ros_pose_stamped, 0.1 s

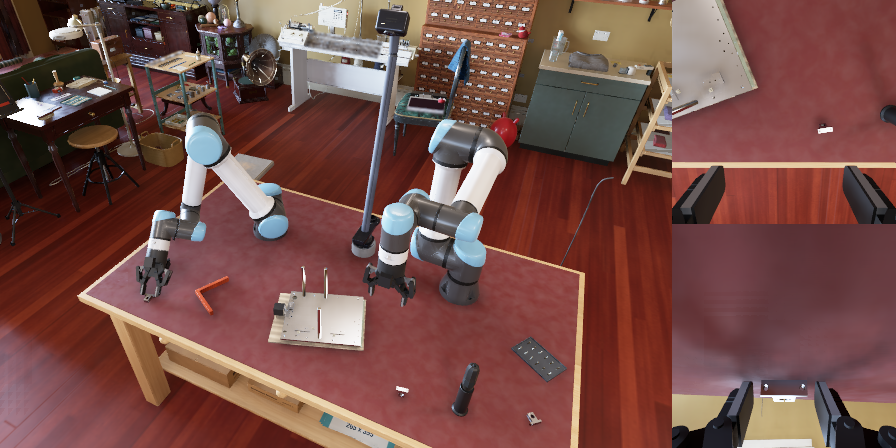R 585 -615 24, 68 18 -71, -26 97 0, 49. L 498 260 314, 2 0 -100, 0 100 0, 85. Camera 1371 488 1252, -72 -33 -61, -42 91 2
right_pose: {position: {x: 0.5846, y: -0.6154, z: 0.0236}, orientation: {x: -0.121, y: 0.916, z: 0.050, w: 0.380}}
right_gripper: {position: 0.0491}
left_pose: {position: {x: 0.4983, y: 0.2595, z: 0.3135}, orientation: {x: 0.000, y: 1.000, z: -0.001, w: 0.008}}
left_gripper: {position: 0.0854}

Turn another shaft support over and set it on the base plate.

right_pose: {position: {x: 0.5846, y: -0.6164, z: 0.0256}, orientation: {x: -0.121, y: 0.916, z: 0.050, w: 0.380}}
left_pose: {position: {x: 0.4984, y: 0.2595, z: 0.3136}, orientation: {x: 0.000, y: 1.000, z: -0.001, w: 0.008}}
